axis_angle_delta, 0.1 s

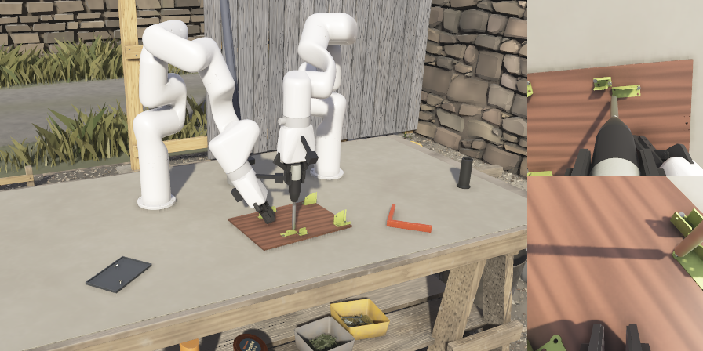R 362 -65 37, 26 46 -85, 87 -50 0, 16. L 450 -23 188, 0 0 -100, -1 -100 0, 34. Camera 1772 -748 765, -84 40 -36, 43 91 1

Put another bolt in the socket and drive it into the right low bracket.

right position: -0.1 -0.1 -0.3; rotation: -0.29 0.95 -0.12 0.3; gripper: 1.6
left position: 0.0 0.0 0.1; gripper: 2.0
